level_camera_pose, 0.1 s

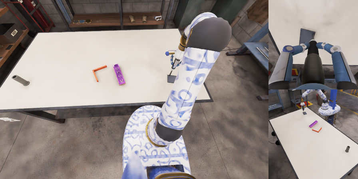R 305 560 518, 2 100 0, 43 -1 90, 23, tips 0 -20 146, 17 9 146, -17 10 147. Base. Camera 700, 0 88 48, 100 0 0
R576640380502600500543499590023t500500500i500500500m500500500 B500500500

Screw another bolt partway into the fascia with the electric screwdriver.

R575640381502600500543499590008t500523487i474484482m528481480
